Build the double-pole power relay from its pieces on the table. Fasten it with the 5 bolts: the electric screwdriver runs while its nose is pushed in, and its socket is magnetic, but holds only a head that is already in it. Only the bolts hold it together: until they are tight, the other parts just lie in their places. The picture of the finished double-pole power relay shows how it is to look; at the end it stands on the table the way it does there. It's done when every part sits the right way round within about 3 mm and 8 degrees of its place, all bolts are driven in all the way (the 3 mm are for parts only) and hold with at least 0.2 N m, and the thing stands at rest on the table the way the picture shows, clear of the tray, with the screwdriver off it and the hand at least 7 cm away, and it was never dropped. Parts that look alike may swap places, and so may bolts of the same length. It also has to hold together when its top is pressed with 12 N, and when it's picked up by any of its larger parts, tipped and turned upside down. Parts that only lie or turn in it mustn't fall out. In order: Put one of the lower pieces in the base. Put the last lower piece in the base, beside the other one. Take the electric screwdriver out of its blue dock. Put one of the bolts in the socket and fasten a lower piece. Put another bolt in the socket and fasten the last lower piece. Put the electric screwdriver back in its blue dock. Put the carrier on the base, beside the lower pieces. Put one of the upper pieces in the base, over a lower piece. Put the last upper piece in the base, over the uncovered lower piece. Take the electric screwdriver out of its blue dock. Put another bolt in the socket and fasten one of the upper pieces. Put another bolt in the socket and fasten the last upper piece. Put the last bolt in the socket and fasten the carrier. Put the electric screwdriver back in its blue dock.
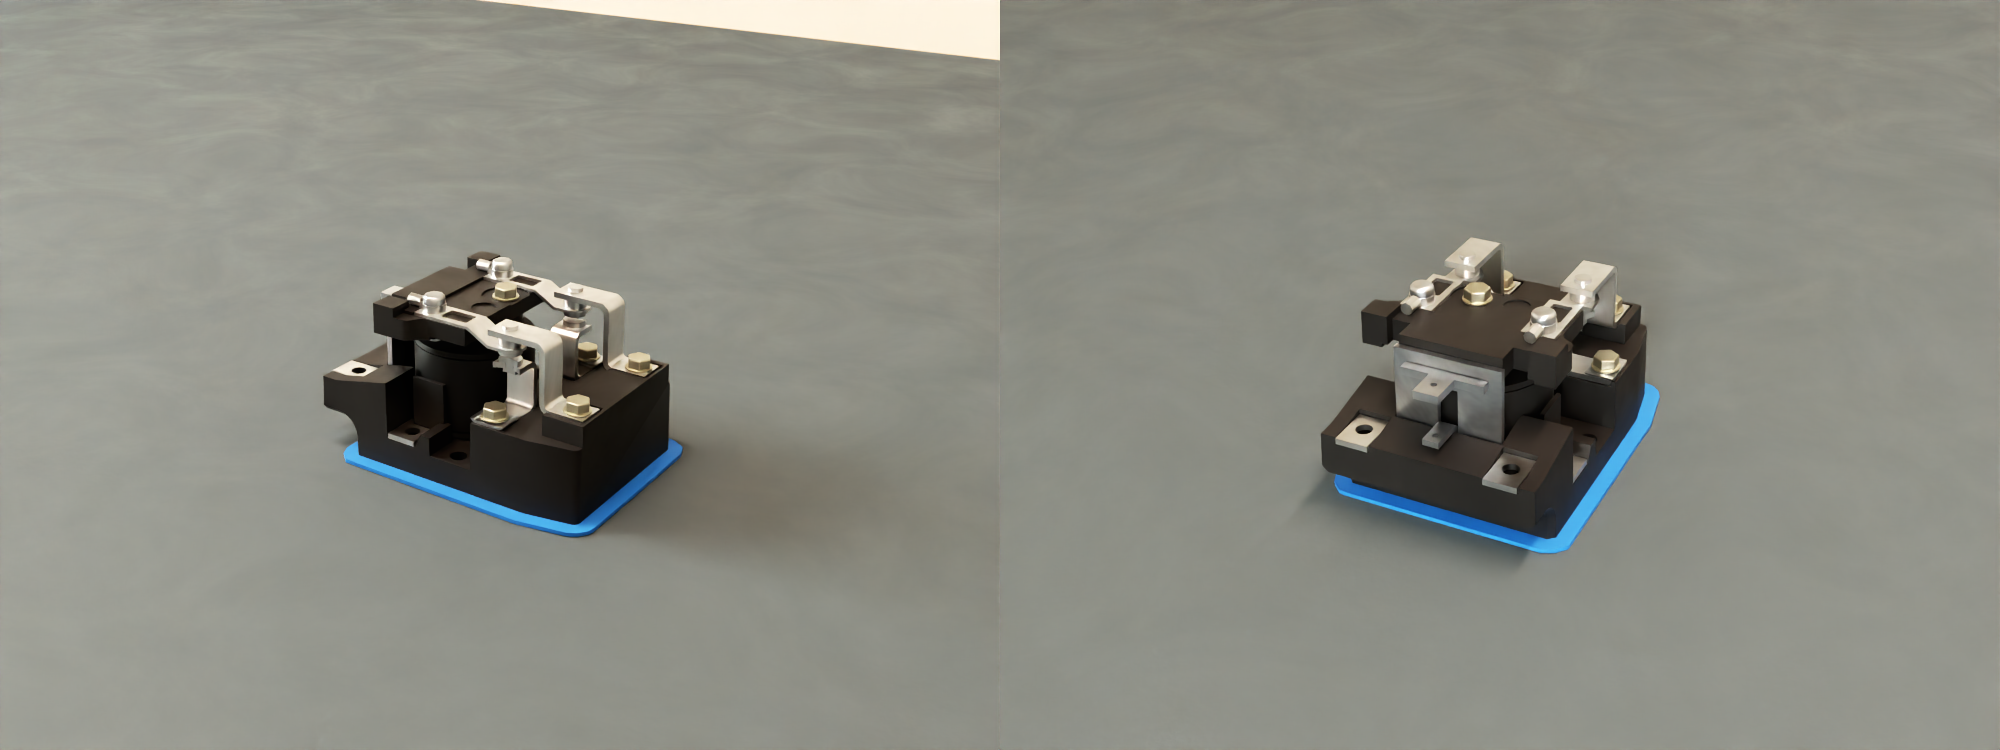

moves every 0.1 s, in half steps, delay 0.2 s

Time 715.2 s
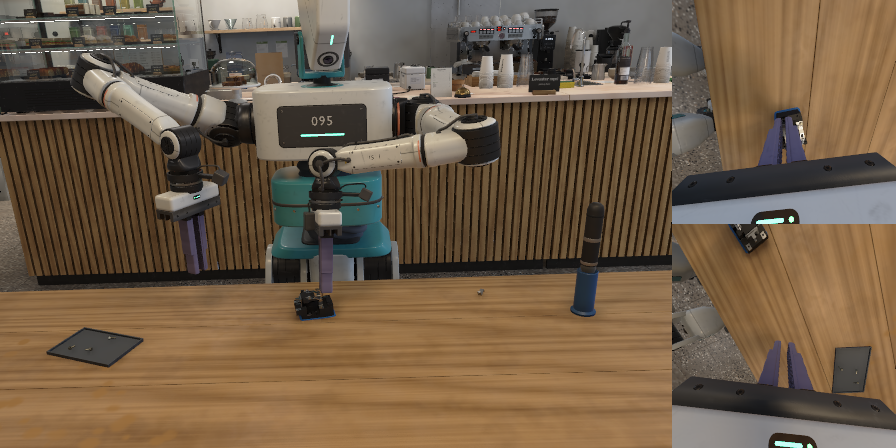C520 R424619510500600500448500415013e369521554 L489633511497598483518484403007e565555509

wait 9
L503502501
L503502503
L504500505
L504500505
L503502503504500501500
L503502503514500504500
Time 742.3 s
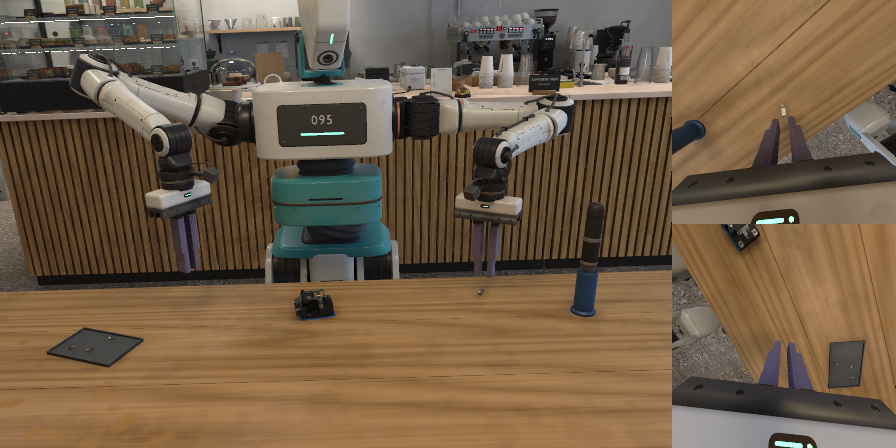C520 R419617508501600498446498416013e367521557 L577632523500600498413501550017e628555578

R452480483494508496500e480508541
R447482483494508494500
R446482485495508491500e479520548
R447484487494506489500e481524549
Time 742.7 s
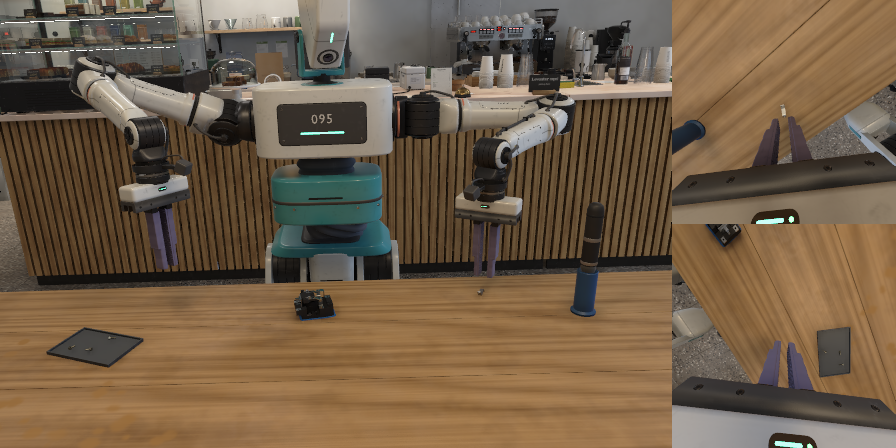C520 R409612504504600493441497419013e362523565 L577632523500600498413501550017e628554578

R449486488492504488500e479534548
R452492491493504486500e477542544
R459498493494502483500e482548538 L500500500
R469504492493498481500e484556533
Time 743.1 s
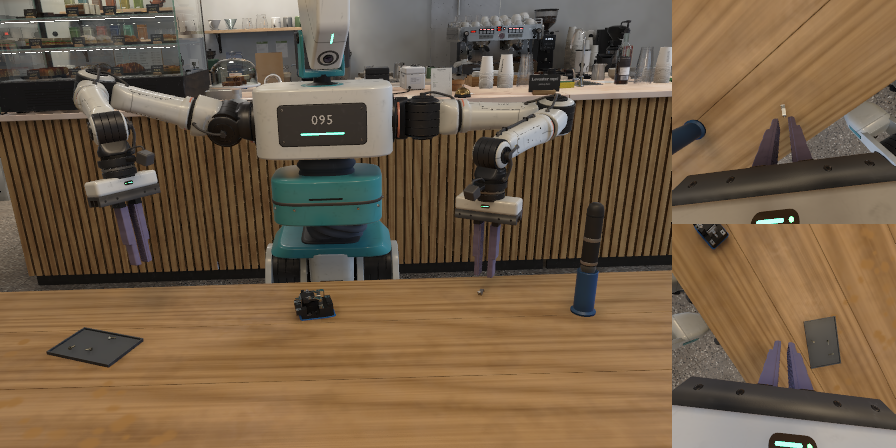C520 R397609501513598487437499422013e357530576 L577632523500600498413501550017e628555578

R481506490491494480500e486564526
R493510487490492478500e491568518 Le499500498
R507516485489488476500e496572506
R522516479489482476500e498576494 Le499504498
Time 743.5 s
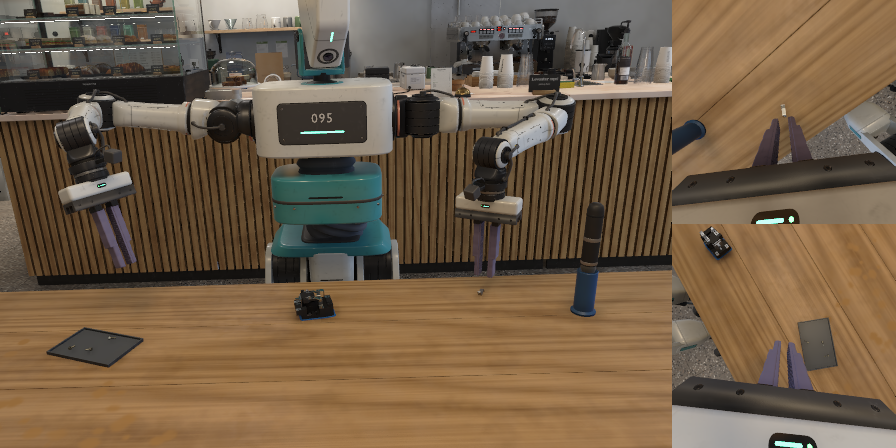C520 R391610499529594482440503420013e353543584 L577632523500600498413501550017e628554578

R536514475487478475500
R551512469485474476500e508570469
R563512467486470477500e514568457
R573500461484466478500e519560447
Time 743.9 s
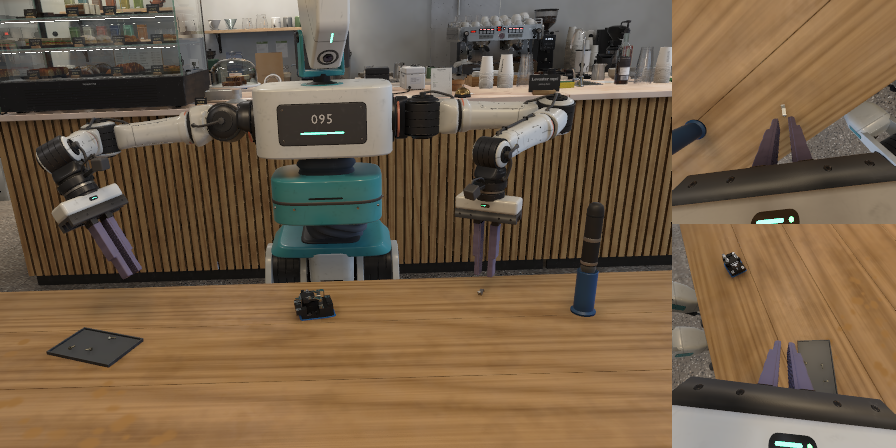C520 R398613494550584480453506412013e353560583 L577632523500600498413501550017e628554578

R582498461482464479500e523550439
R588492460481462483500e527542433
R591482464480462486500e532530427
R594476467479460488500e533518427
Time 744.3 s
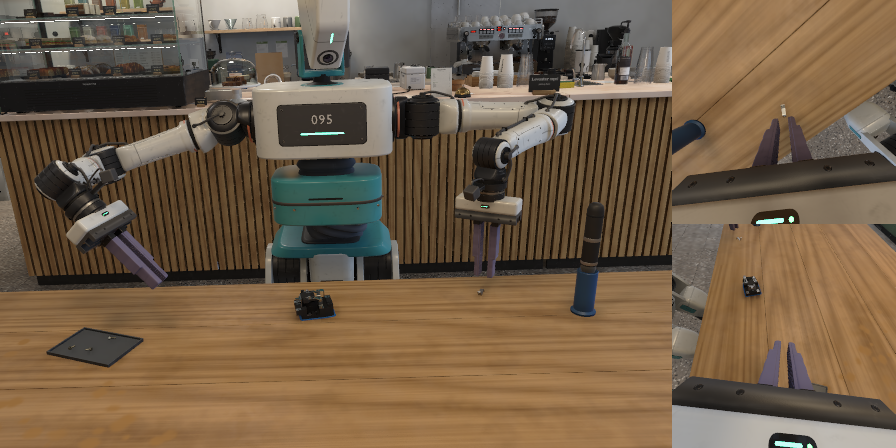C520 R415613486568572486480500402013e357574571 L577632523500600498413501550017e628554578

R594474471478460491500e537506425
R591470474478460493500e538496427
R586468480477460495500e539488429
R579468485478462499500e540482433
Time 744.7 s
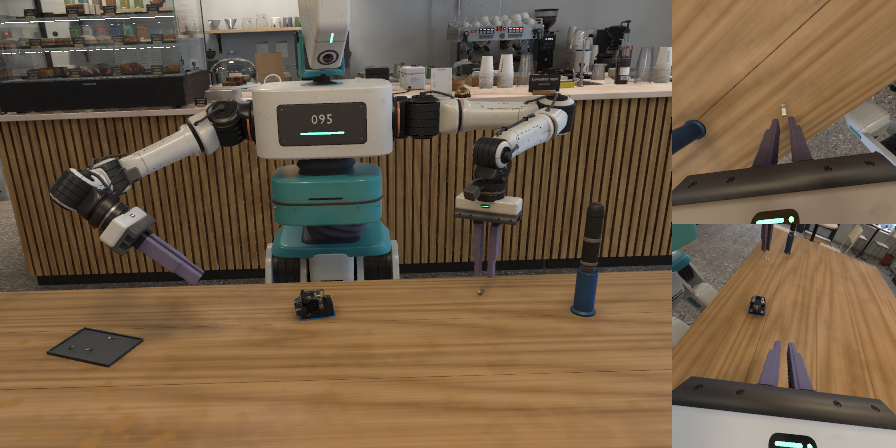C520 R436608479576565498511484402013e365578554 L577632523500600498413501550017e628554578

R574468487479464501500e539474437
R567468491480466503500e538470444
R559470494482470504500e536468453
R551472495484474503500e534466458
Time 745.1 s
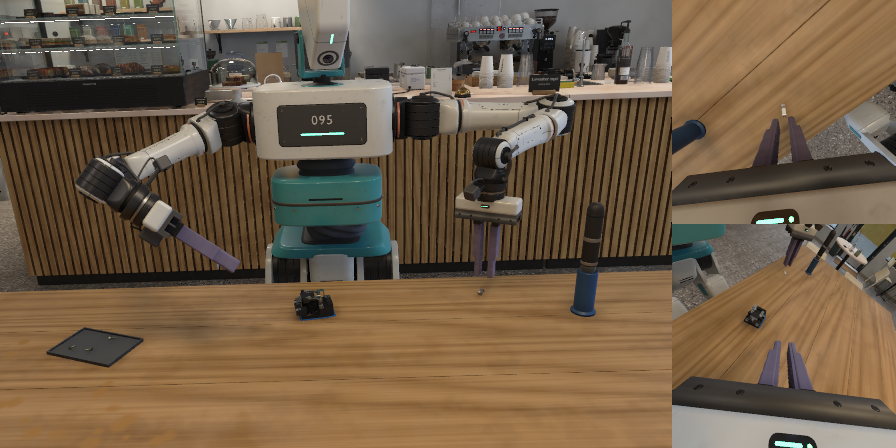C520 R453601476575565510539469413013e374574538 L577632523500600498413501550017e628555578

R544476497485476505500
R535480498487478505500e528470471
R529482498489482504500
R523484500489486504500e519476483
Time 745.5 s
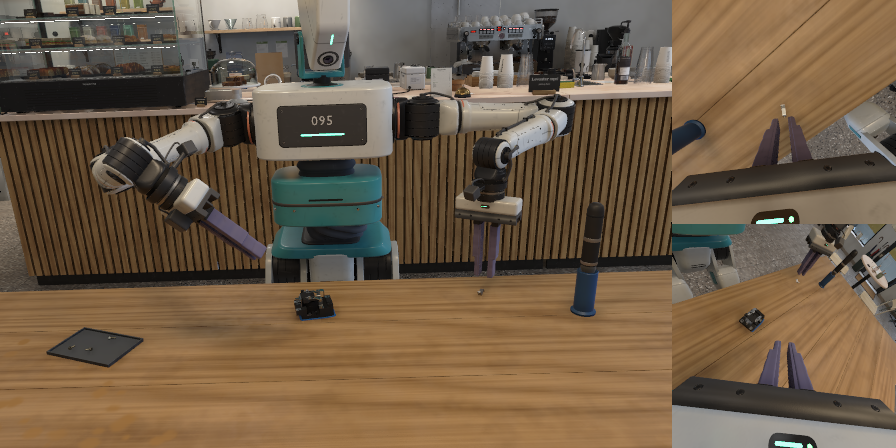C520 R464595475570570517557461428013e382567528 L577632523500600498413501550017e628555578

R519490500491488503500
R513492500494492502500
R506496500
R502498499e501490497
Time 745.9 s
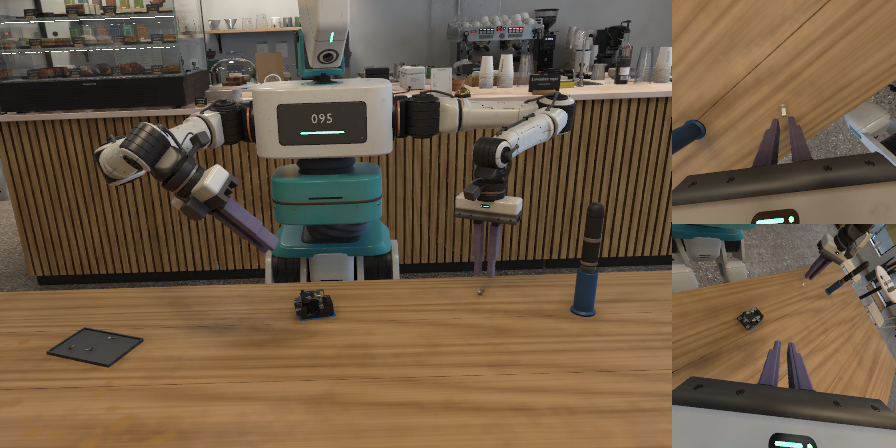C520 R469592475566573520565458437013e387562524 L577632523500600498413501550017e628554578

R500500500500500500500 Le499504498
Le499508498
Le500510500
hold
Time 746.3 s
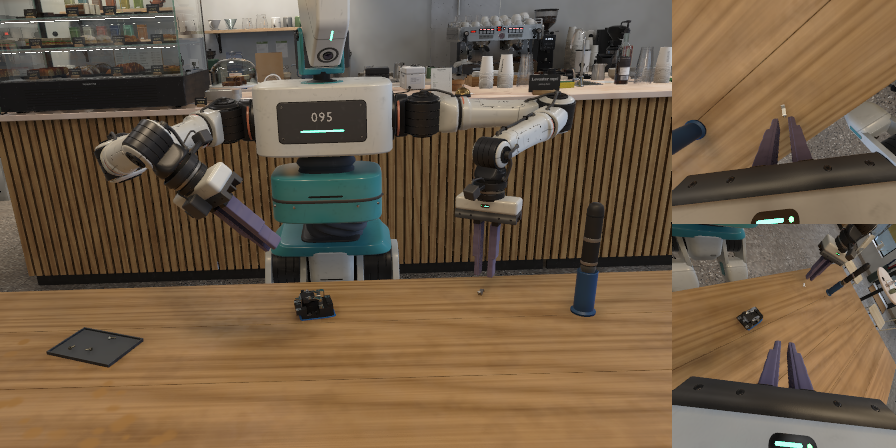C520 R469592475565573520566458438013e388560524 L577632523500600498413501550017e628553577

hold
hold
R500500500
hold
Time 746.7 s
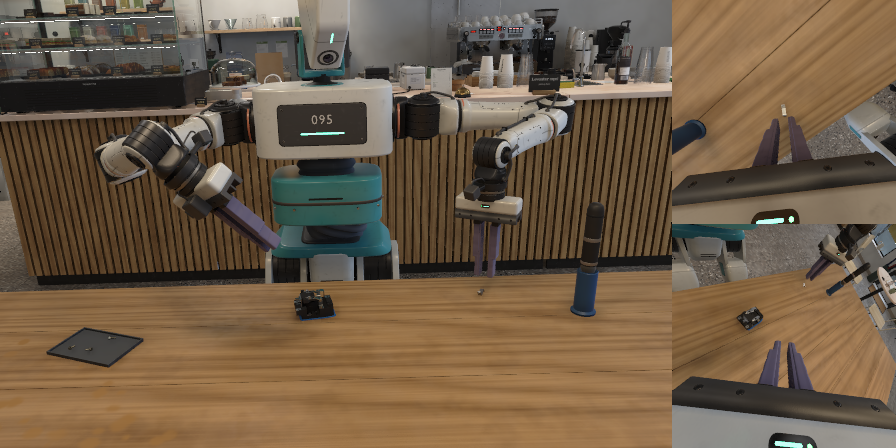C520 R469592475565573520566458438013e388561523 L577632523500600498413501550017e628554578

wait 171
L500506500
L501516504
L499524504
L499526503
L500526500
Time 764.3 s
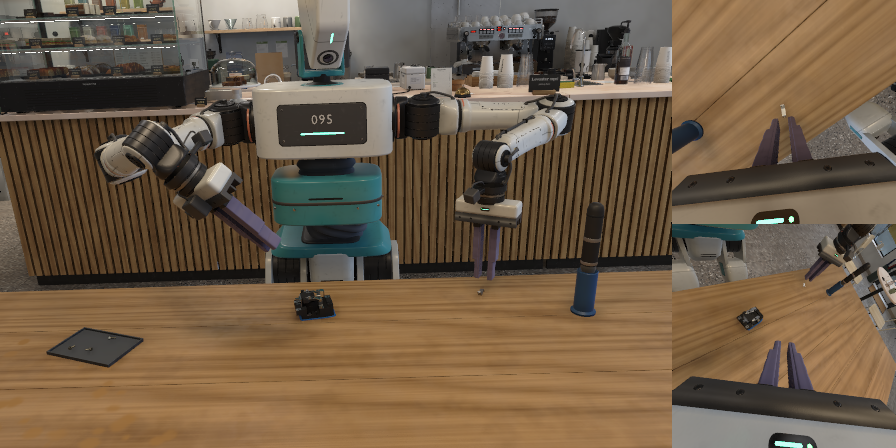C520 R469592475565573520566458438013e388561523 L577634524500600498413501550017e628555578

L500524500
L500520500
L500514500
L500508500
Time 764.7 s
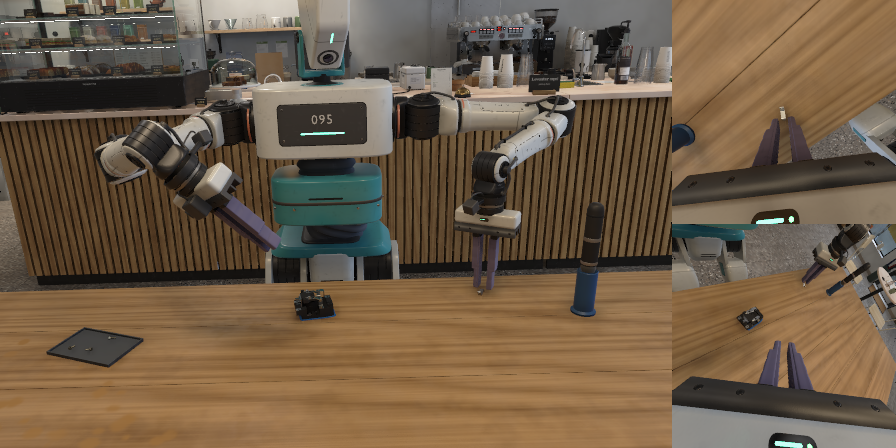C520 R469592475565573520566458438013e388561523 L577640524500600498413501550017e628555577

hold
hold
L500500500500500500483
hold
hold
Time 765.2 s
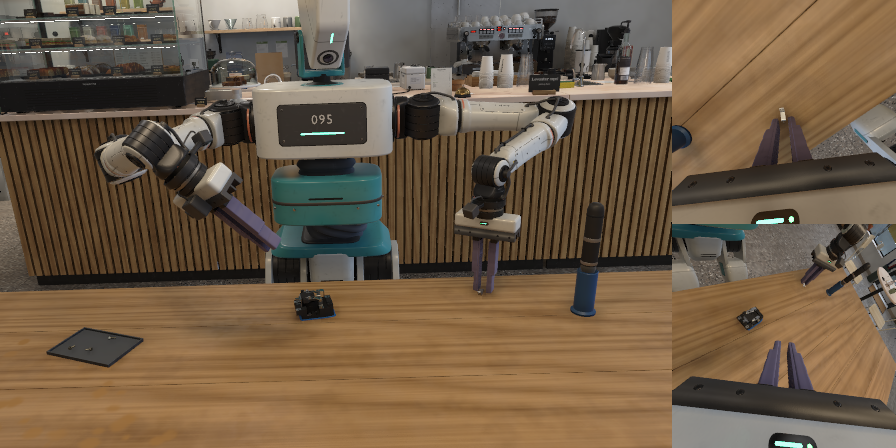C520 R469592475565573520566458438013e388561523 L577642524500600498413501550017e628556576

hold
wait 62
R500500500500500500503 L500498500
R500504500501500497500 L500488500
R499510503502502495500 L495476498
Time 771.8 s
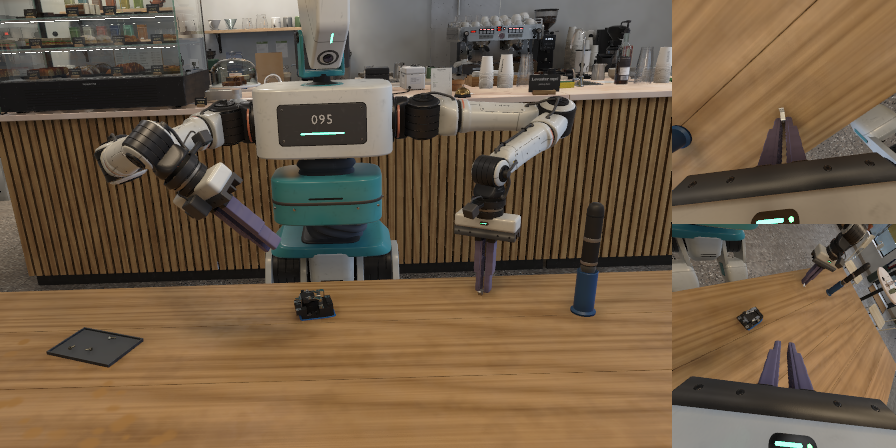C520 R469592475565573520566458438013e388561523 L577642524500600498413501550007e628556576

R498520505506506492500 L478468485496504506500
R498526507511508488500 L460468470491510510500
R497534510513508483500 L439476454488514515500
R495540510516510479500 L422482441483518519500
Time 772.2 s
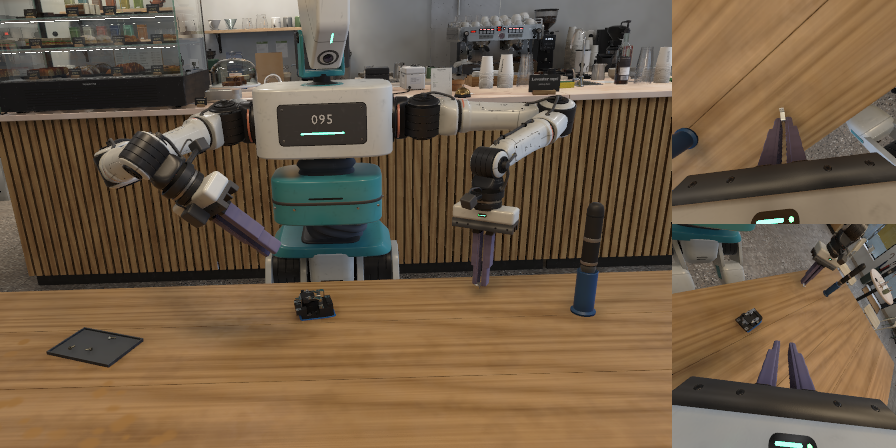C520 R469595476569569520562457435016e386564525 L574636522497600495415500552007e628555576

R496544512518510479500 L415484433479520520500
R494542513516510479500 L413482433478520521500
R496534512513508483500 L412484436477520519500
R497528510512506485500 L410484438474518518500e483506453
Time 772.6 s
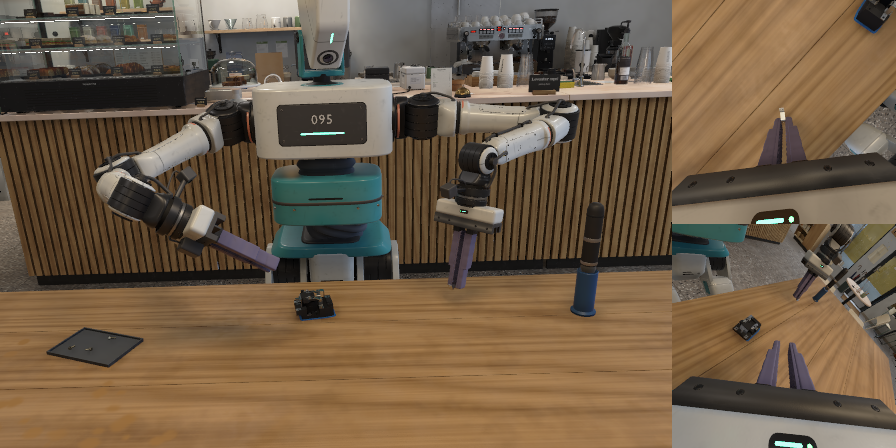C520 R468604478580555523550457425016e383573530 L556632508482597484423496564007e626557567

R498520507509504490500 L408484443472518518500
R499512504506502494500 L405484449471518519500
R498508501 L402484452469520520500e481516458
L399480455466520518500
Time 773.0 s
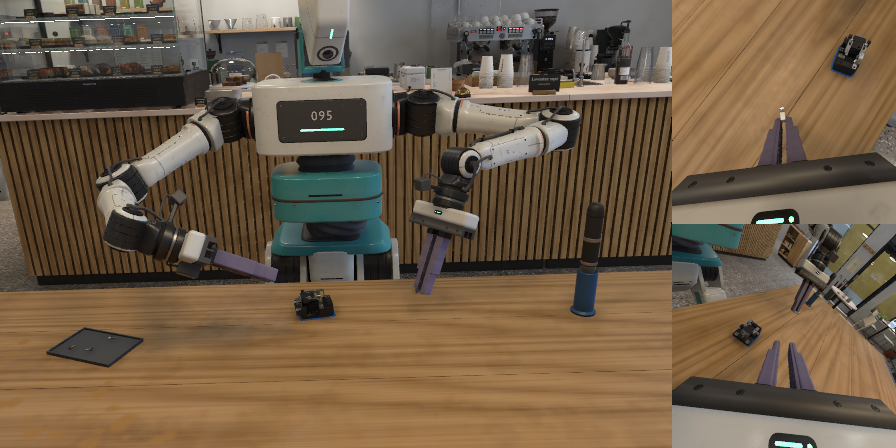C520 R468609480586545523543459420016e381578534 L536628495466589470434500575007e622559555

R500498500 L397476460466518518500
L395474467466518518500
L397476473464520519500
L396476477464520517500
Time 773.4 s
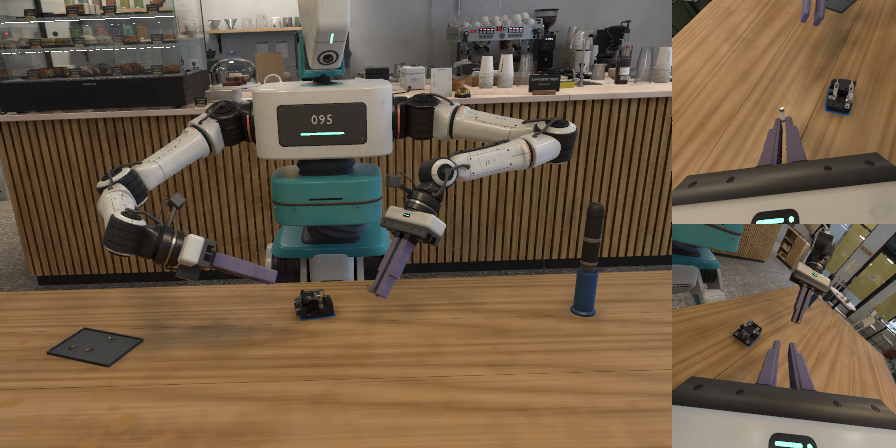C520 R467609480587544523542459419016e381580534 L513623485450574456445512583007e616563545

L395476486464518517500
L397476492464514517500
L415478494469510513500
L433482496474508509500
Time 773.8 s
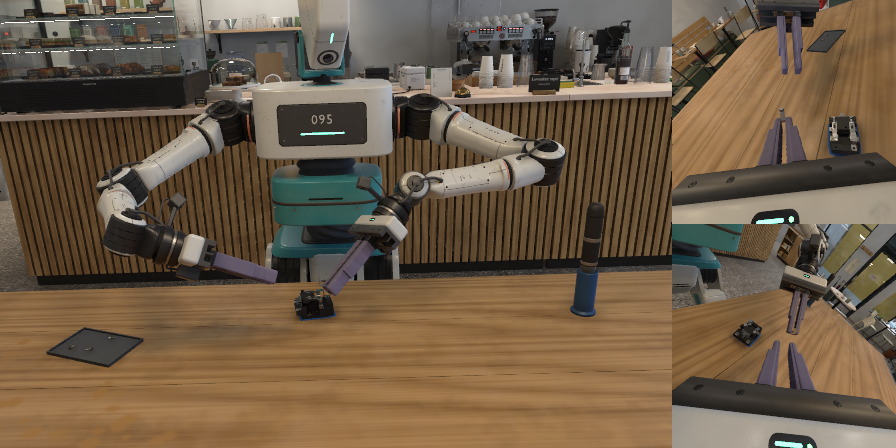C520 R467610480587544523542459419016e381580534 L489618481434554447455528585007e607573536

L453490498479506507500
L470494500487504507500
L487498500
L498500501498500501500
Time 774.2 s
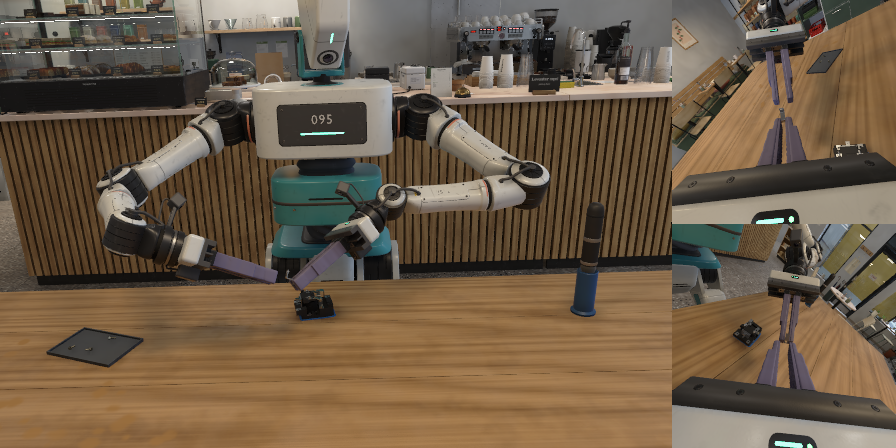C520 R467610480587544523542459419016e381580534 L476615480428539443457540581007e598584532

L500500500
hold
hold
hold
hold
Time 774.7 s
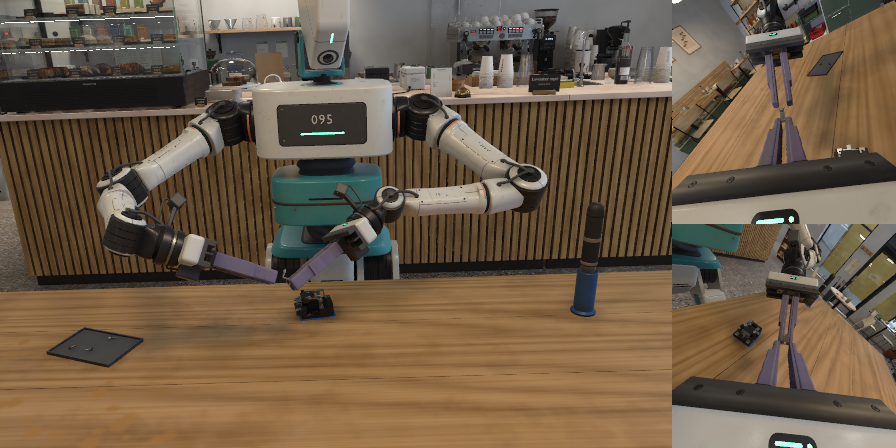C520 R467610480587544523542459419016e381580534 L475614480428538442457541581007e597586532

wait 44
R502500499
R506504500
R513506500
R515508501499500498500
R514508504
R514506504
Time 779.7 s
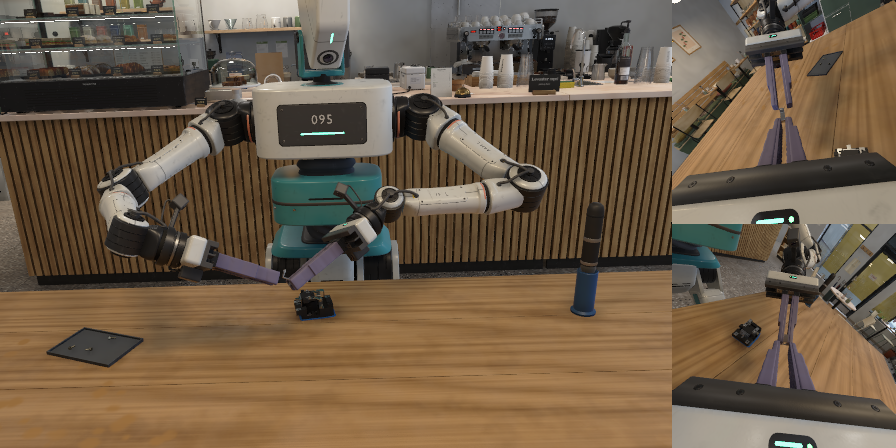C520 R469610480587544523542459419016e382581534 L475614480428538442457541581007e597586532

R511506502
R506504500
hold
hold
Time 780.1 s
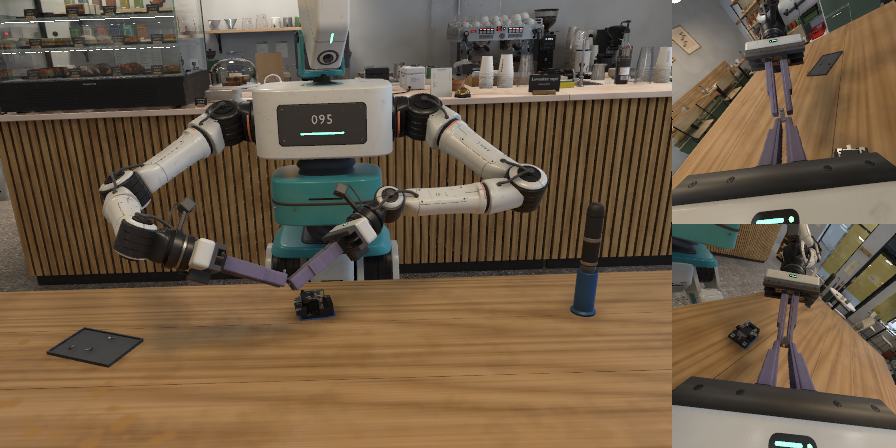C520 R472612481587543523542458419016e383582533 L475614480428538442457541581007e597586532

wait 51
R500500500500500500494
hold
hold
hold
hold
R502500499500500500497
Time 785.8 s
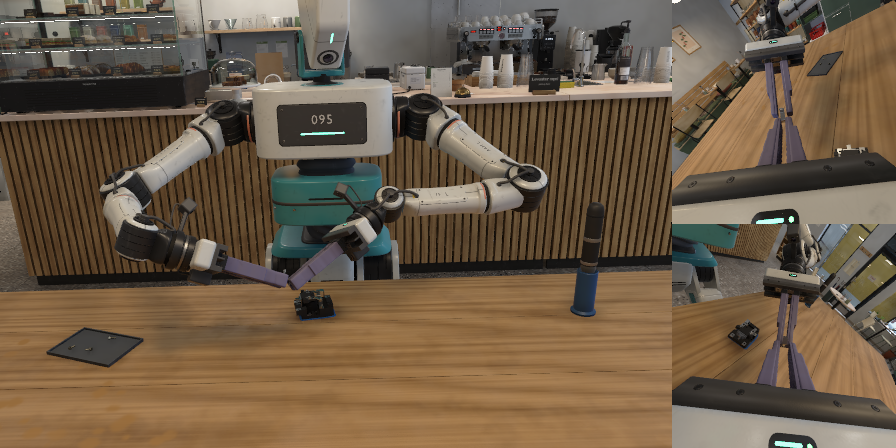C520 R472612481587543523542458419014e383582533 L475614480428538442457541581007e597586532

hold
R500500500
hold
R500500500500500500497
